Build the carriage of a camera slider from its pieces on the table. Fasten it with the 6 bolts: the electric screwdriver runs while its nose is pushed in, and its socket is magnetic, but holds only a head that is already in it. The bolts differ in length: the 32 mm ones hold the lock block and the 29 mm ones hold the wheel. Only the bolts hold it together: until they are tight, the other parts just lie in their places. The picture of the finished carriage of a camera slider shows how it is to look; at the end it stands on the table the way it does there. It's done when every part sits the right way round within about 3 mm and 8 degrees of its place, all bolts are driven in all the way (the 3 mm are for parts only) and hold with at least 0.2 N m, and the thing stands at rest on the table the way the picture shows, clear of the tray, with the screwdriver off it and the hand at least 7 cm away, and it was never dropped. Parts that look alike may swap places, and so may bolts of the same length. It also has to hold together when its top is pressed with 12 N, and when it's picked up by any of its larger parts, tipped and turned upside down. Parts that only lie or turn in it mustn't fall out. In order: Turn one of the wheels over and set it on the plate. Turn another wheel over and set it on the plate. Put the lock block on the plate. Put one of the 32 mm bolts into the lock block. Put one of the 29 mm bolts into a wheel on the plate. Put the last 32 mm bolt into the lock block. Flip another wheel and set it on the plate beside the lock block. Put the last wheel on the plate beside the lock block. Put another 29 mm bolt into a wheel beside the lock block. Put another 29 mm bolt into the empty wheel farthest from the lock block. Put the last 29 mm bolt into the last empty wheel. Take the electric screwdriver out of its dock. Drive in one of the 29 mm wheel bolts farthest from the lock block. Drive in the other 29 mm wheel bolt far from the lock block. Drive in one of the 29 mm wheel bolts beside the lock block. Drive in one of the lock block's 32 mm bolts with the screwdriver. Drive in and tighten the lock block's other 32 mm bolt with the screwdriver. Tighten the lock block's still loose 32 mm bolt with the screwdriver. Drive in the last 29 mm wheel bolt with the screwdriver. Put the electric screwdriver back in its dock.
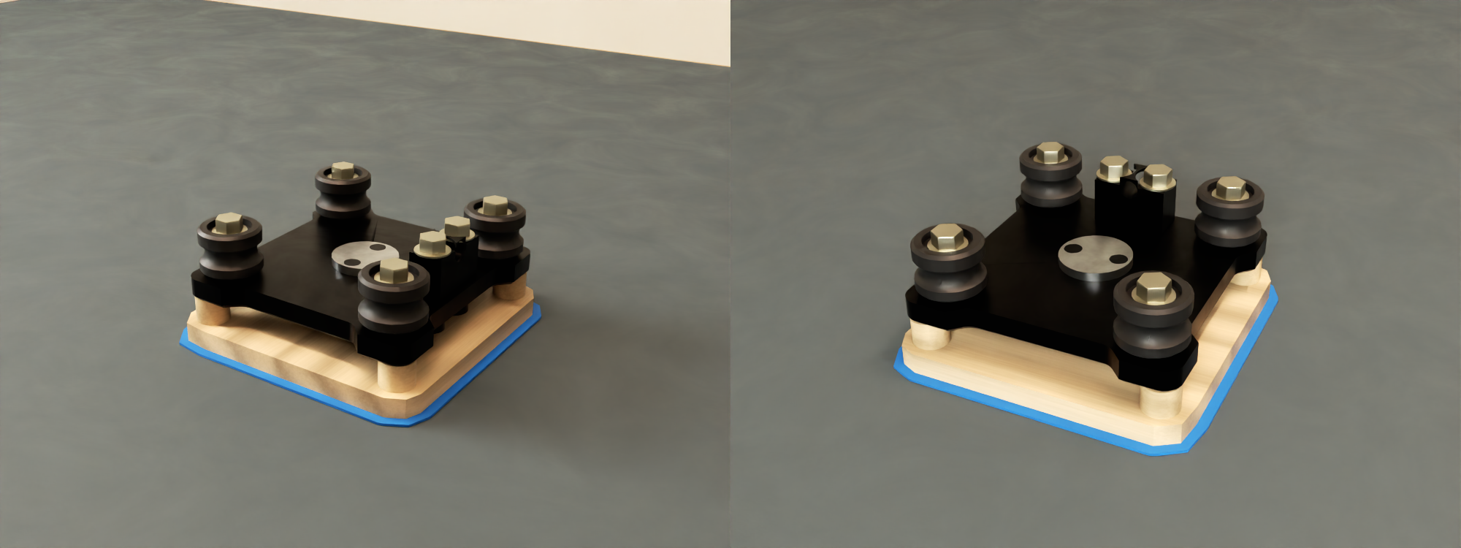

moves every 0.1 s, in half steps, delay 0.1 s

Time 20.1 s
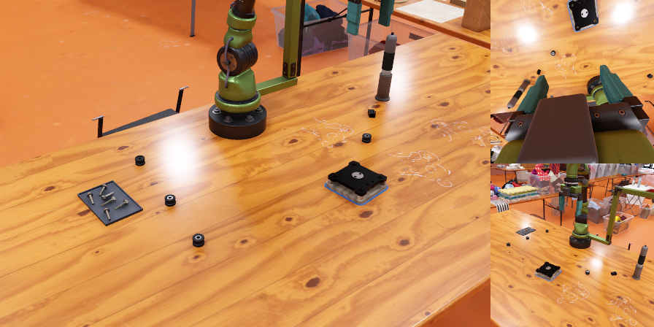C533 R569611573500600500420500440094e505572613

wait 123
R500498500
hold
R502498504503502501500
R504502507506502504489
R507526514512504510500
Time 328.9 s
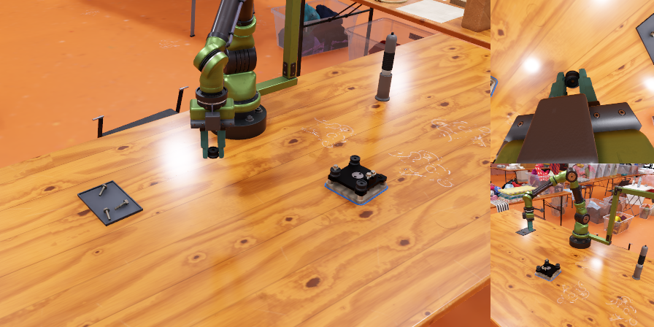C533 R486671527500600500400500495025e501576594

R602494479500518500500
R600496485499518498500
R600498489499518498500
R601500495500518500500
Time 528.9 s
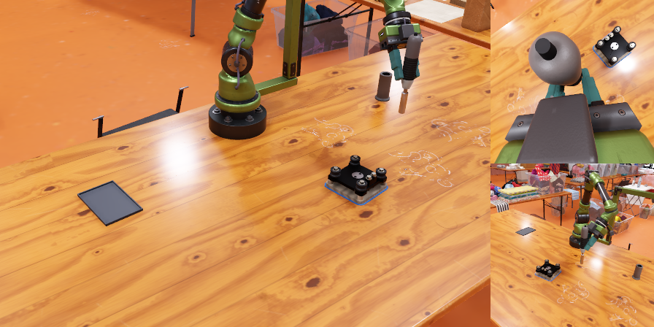C533 R602646589520577439405500469033e517575622

R524492600499466498500
R524492600499466498500
R522496604500464500500e499500503
R519498603500464500500
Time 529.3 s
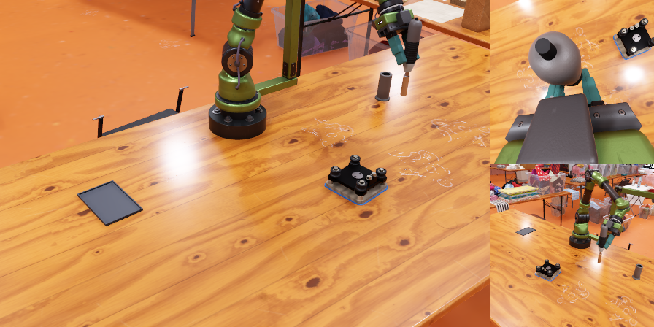C533 R607644611536576446417500445033e516575623

R515502600500466500500
R511506605502466499500e508502503
R506508605502466499500
R505510601500466500500
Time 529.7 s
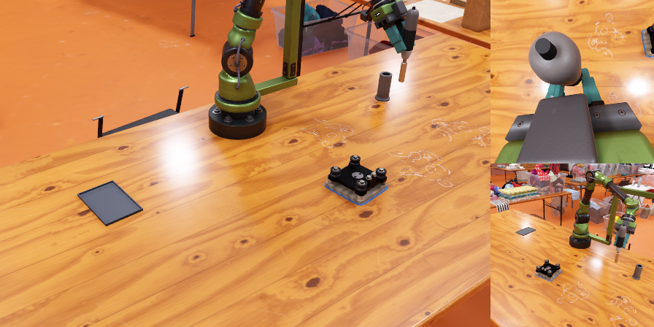C533 R610646636550577459436500423033e518575624

R502514605500464500500e518506504
R497520605500466500500
R494526598500468500500e529512503
R492532590502470499500
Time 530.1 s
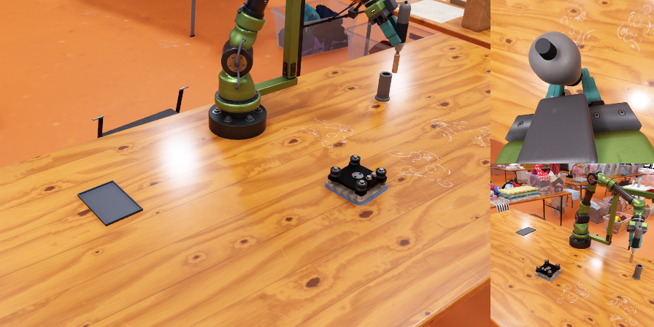C533 R610649657558577471456500410033e523577626

R494538564502478499500e533516499
R496544540500486500500
R497550517500494500500
R498554505
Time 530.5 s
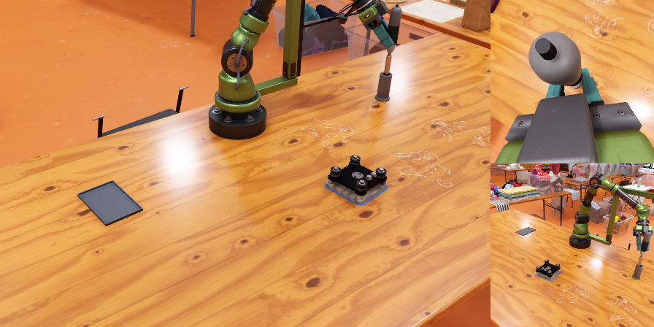C533 R608659669561577481469500405033e530581626

R500556500500498500500e534520496
R500554500
R499544498e531520495
R500532500
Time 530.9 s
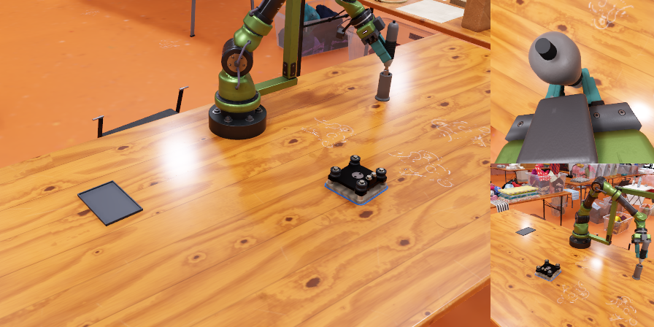C533 R608671669561577481470500405033e537585626

R500520500
R498508501
hold
R500498500
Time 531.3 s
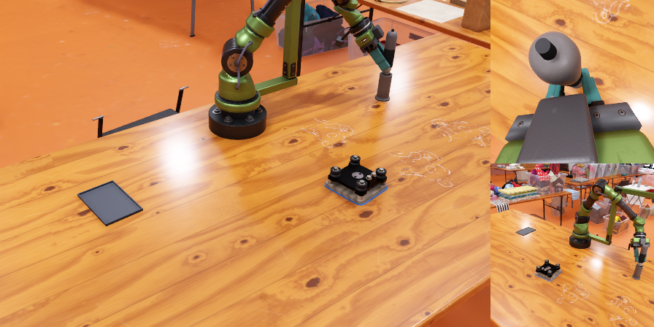C533 R608675669561577481470500405033e539587626

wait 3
R500500500
R501504502502502499500
R501508502
R502508499
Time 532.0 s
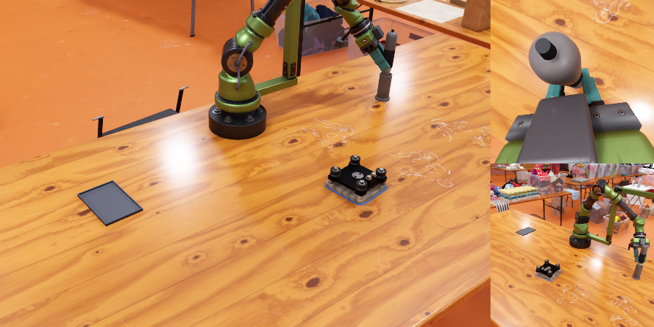C533 R609676670561577481469501405033e540587626

R502508499
R500506500
R500506500
R502508499
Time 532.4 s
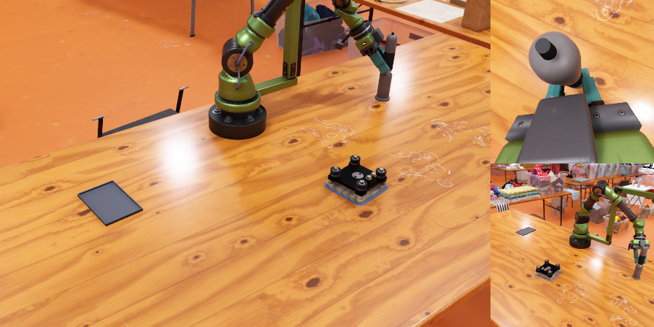C533 R609677669561577481469501405033e540588627

R500498500
hold
hold
hold
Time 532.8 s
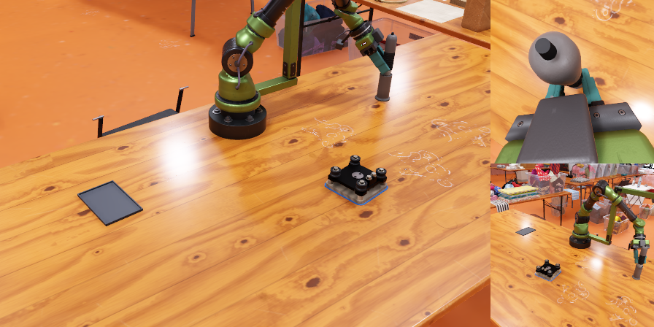C533 R609677669561577481469501405033e540588627

hold
hold
R500500500500500500529
hold
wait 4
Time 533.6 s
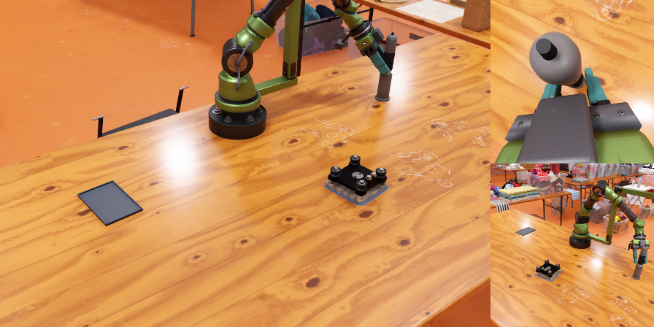C533 R609677670561577481469501405059e540588627

hold
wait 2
R496500500
R487500505500500500505
R470500511e496496497
